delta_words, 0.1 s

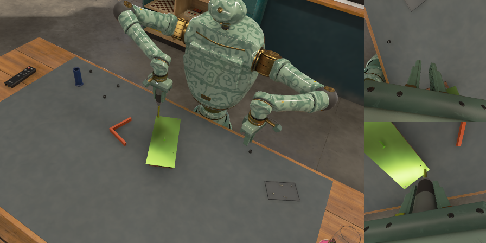R -20 966 1092, 1 100 1, -86 0 52, 33. L 359 908 800, 0 100 0, -72 0 -69, 18. Base. Camera 1930, 7 71 70, 100 -9 0

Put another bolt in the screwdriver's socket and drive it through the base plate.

R down 4 tipaway 0 close 10 L right 0 B500500500
